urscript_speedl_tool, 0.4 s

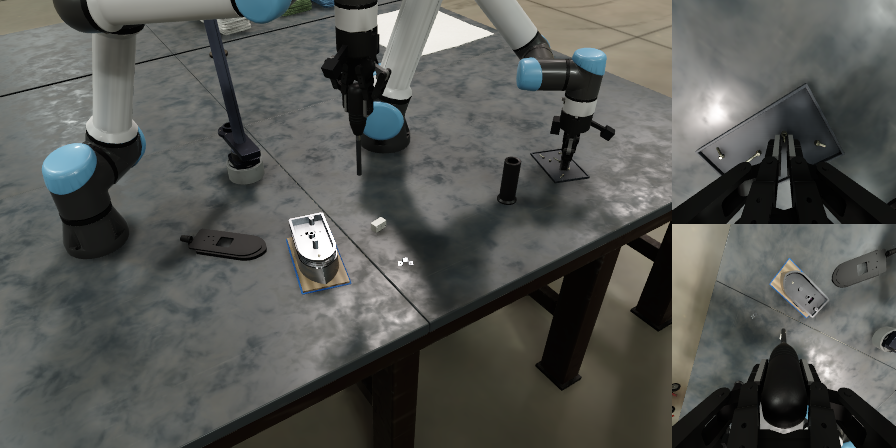R 16 499 1010, -1 100 1, -83 -2 56, 35. L 567 837 1289, -1 100 0, -38 0 -93, 6. Camera 865, -3 62 78, 100 5 0

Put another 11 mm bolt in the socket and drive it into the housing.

speedl(in_tool([-0.002, -0.001, -0.002, 0.01, 0.00, 0.02]), a=5) # right
rq_move(255) # right
speedl(in_tool([-0.002, 0.001, -0.004, 0.01, 0.01, 0.01]), a=5) # left
rq_move(255) # left
